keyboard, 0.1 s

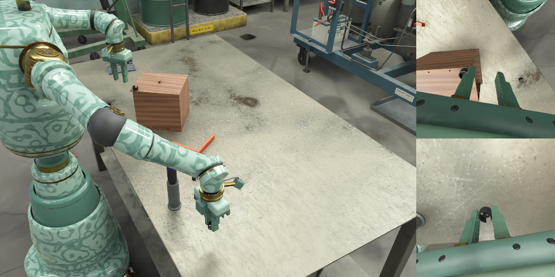R 4 875 758, 0 100 0, 59 0 -80, 21. L -355 709 1371, 0 100 0, -89 0 45, 36. Base. Camera 1711, 0 59 80, 100 1 0

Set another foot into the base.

R> a1 r10 w13 q8 x21 L> a6 f4 s1 e2
